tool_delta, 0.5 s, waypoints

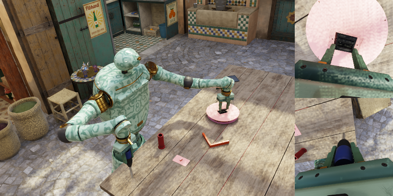R -197 890 868, 0 100 0, -63 0 -78, 37. L 438 1100 1493, -7 100 -2, 97 7 24, 48. Base. Camera 1173, -6 54 84, 99 11 0

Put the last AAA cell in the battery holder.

R500500499500500500483 L499501504500500500490 B500500500
